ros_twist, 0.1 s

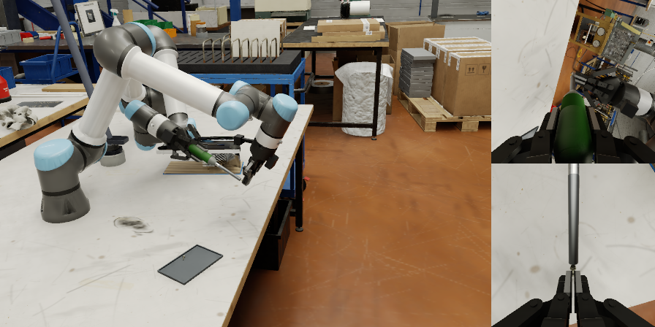R 640 -285 99, -46 12 -88, 26 97 0, 2. L 465 -238 159, 88 -25 -41, 47 28 83, 30. Camera 982 -1584 703, -24 89 -38, 97 24 -4

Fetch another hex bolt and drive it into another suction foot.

right_twist: {linear: {x: -0.004, y: 0.004, z: 0.008}, angular: {x: 0.00, y: 0.00, z: 0.00}}
right_gripper: {position: 0.000}
left_twist: {linear: {x: 0.000, y: 0.001, z: 0.000}, angular: {x: 0.00, y: 0.00, z: 0.00}}
left_gripper: {position: 0.000}
